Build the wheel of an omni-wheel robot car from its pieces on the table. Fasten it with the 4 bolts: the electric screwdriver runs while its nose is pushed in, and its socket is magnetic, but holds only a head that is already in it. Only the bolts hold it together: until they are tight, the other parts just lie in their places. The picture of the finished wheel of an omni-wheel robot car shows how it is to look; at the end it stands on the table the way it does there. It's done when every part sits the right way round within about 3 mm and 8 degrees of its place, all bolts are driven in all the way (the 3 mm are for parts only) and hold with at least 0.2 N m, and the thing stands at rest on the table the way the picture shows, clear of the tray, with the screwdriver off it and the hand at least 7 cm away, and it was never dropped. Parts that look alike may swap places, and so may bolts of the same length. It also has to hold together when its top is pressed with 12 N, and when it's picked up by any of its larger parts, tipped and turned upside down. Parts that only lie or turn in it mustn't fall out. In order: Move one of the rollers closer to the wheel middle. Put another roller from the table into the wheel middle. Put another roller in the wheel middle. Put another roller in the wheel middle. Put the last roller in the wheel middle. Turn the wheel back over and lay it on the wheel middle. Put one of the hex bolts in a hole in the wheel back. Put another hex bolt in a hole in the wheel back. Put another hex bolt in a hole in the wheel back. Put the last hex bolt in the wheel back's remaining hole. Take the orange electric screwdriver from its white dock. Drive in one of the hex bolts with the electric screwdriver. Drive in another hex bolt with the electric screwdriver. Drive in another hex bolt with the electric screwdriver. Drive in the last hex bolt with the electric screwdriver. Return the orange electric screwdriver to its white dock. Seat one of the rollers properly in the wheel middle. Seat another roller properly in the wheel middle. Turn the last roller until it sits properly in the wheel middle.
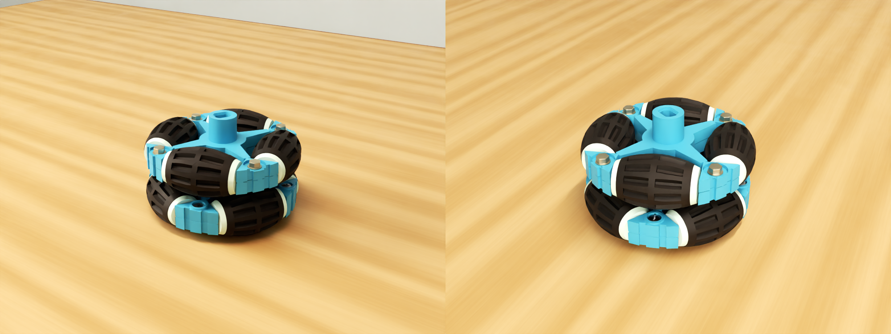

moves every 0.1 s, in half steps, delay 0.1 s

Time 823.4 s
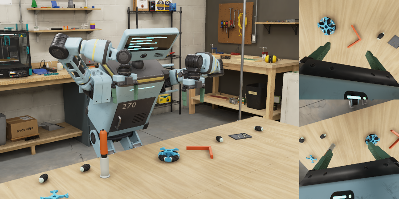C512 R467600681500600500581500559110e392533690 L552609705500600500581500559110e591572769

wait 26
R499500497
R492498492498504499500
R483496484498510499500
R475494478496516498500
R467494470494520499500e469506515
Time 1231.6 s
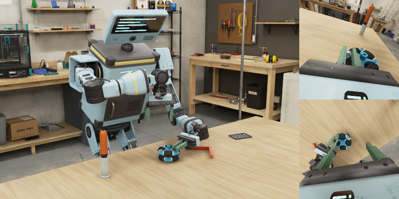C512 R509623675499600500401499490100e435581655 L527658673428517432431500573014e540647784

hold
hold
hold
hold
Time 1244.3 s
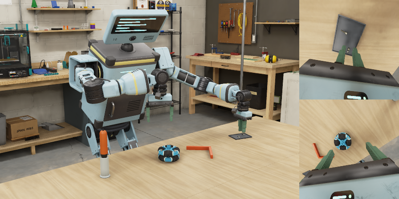C512 R509623675499600500401499490100e435581655 L635670772500600500457500590021e584609829

L500510500
L502512501
L502510501
L500508500
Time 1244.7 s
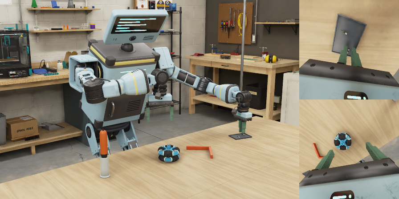C512 R509623675499600500401499490100e435581655 L636671772500600500457500590013e584609829

L498510499
L500512500
L500512500
L500508500
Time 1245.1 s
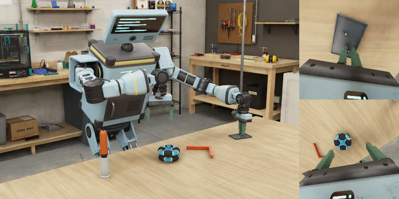C512 R509623675499600500401499490100e435581655 L636674772500600500457500590013e583610829

L500504500
L500504500
L500504500
L500504500
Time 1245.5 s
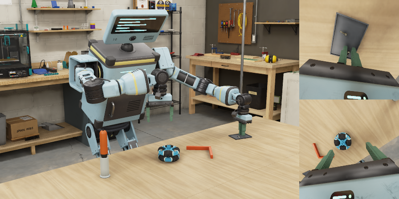C512 R509623675499600500401499490100e435581655 L636675772500600500457500590013e583611828

L500504500
L500500500
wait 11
L500500500500500500487
hold
hold
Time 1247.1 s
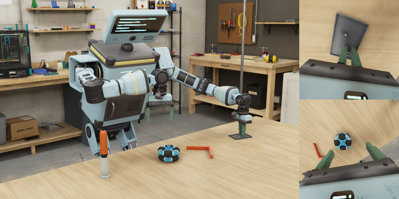C512 R509623675499600500401499490100e435581655 L635675772500600500457500590009e583611828

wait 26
L500498500
L500480500
L498460499498498504500
L489442495495498507500
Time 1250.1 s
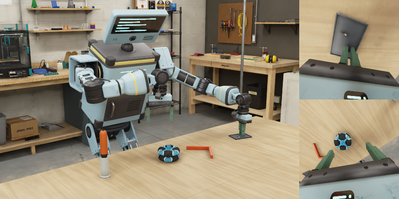C512 R509624675499600500401499490100e435581655 L635673772500600500457500590008e583610829

L478432490493498510500
L456430485489498515500
L434436475487498519500
L415458469486496522500
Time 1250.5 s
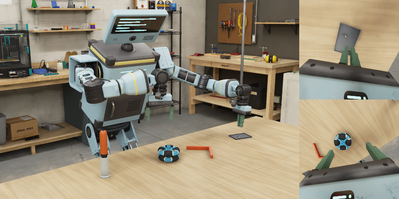C512 R509623675499600500401499490100e435581655 L630659770493600494455502589008e585605833

L402480464483496523500e487508525
L396494463482496525500
L397498461482496525500
L397498461483496528500
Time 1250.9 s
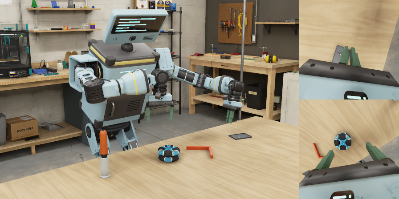C512 R509623675499600500401499490100e435581656 L610653762477596482452505588008e582605838

L397496461483496530500
L398498459481494529500
L399498458481494529500
L404496449481496529500e475550493
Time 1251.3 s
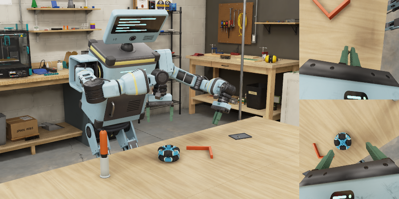C512 R509624675499600500401499490100e435581656 L588652753459586469448506585008e579609842

L408494440481496529500
L418494433483496530500
L425494428483496530500
L432494422483498530500
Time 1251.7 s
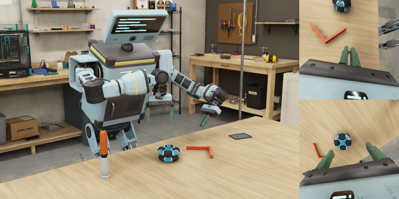C512 R509623675499600500401499490100e435581655 L568650741443570457444506583008e573621838

L436494417483498528500
L437494415483496528500
L439492416484496526500
L441494415485498524500
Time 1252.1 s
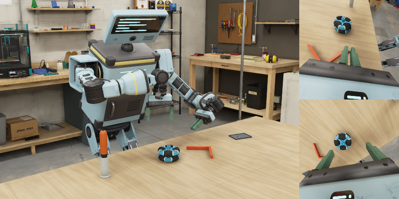C512 R509623675499600500401499490100e435581655 L553649723431550448441504581008e567633825

L441496415486498522500e454542430
L440498419488498523500
L441502421489498521500
L448510434490498518500
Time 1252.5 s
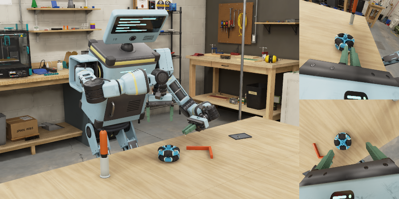C512 R509623675499600500401499490100e435581656 L540648704424531443440501580008e558642809

L456516446493498512500
L467524461494498508500
L478524475497498507500
L488516488498500504500
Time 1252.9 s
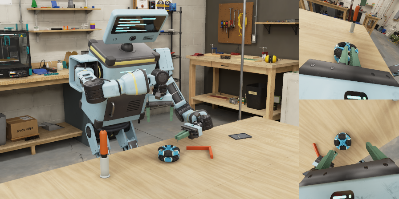C512 R509623675499600500401499490100e435581656 L530651691422519440439500579008e550646799

hold
hold
hold
hold
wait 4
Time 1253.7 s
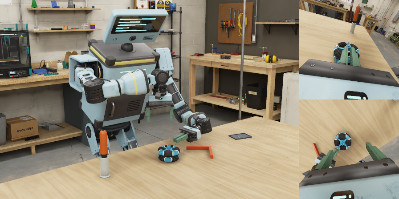C512 R509623675499600500401499490100e435581656 L529653690422517440439500579008e549647797

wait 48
L500502500
L500504500
L500508500
L500510500
L500508500
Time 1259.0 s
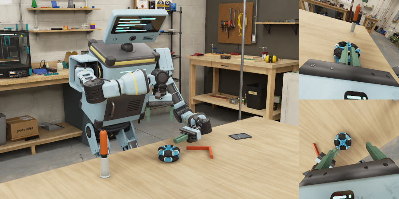C512 R509623675499600500401499490100e435581656 L529654690422517440439500579008e549647797

L500506500
L500506500
L500506500
L500506500
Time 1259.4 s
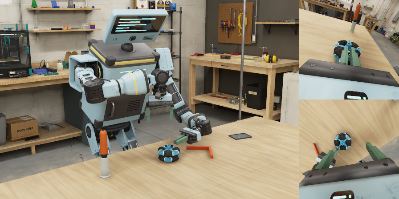C512 R509623675499600500401499490100e435581656 L529656690422517440439500579008e548647797

hold
L500504500
L500506500
hold
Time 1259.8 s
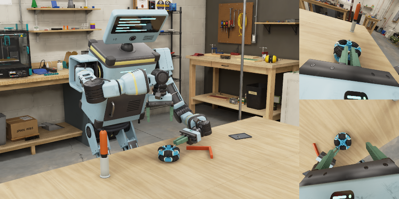C512 R509623675499600500401499490100e435581656 L529657690422517440439500579008e548647797

L500498500
L500494500
hold
hold
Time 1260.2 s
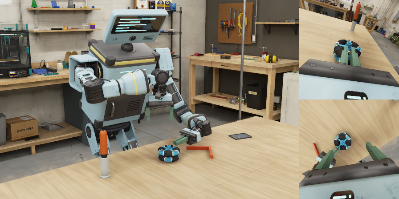C512 R509623675499600500401499490100e435581656 L529657690422517440439500579008e548647797

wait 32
L500498500
hold
L500498500
L500500500
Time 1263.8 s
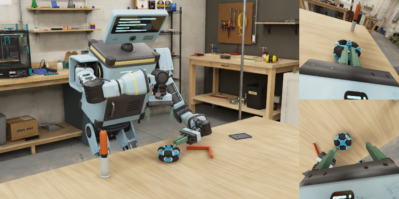C512 R509623675499600500401499490100e435581656 L529656690422517440439500579008e548647797

L500502500
hold
L499502502
L499504502
hold
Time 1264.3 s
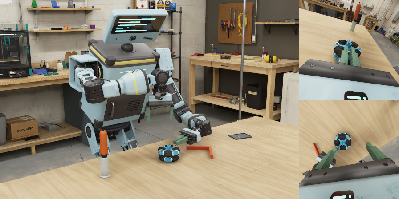C512 R509623675499600500401499490100e435581656 L529657690422517440439500579008e548647797

L500504500
L500504500
L500504500
L500504500
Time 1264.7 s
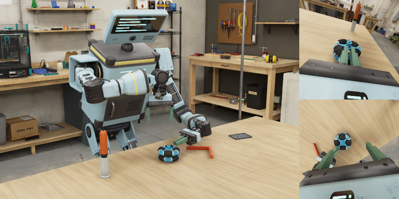C512 R509623675499600500401499490100e435581656 L529657690422517440439500579008e548647797

L500504500
hold
hold
hold
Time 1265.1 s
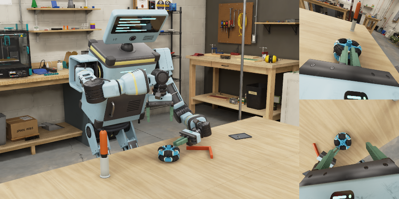C512 R509623675499600500401499490100e435581656 L529658690422517440439500579008e548647797

hold
L500500500500498500514
L500500500500498500506
hold
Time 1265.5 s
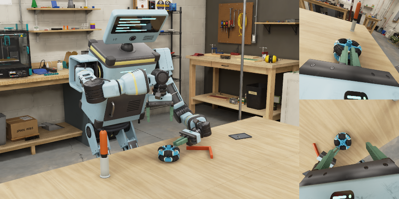C512 R509623675499600500401499490100e435581656 L529658690422517440439500579008e547647797

hold
hold
hold
hold
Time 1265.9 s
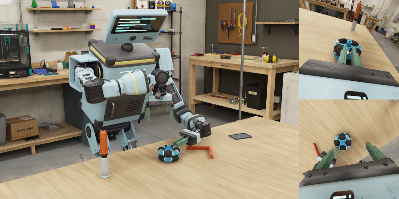C512 R509623675499600500401499490100e435581656 L529658690422517439438500579014e547647797

hold
hold
hold
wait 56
L502488501502500501500
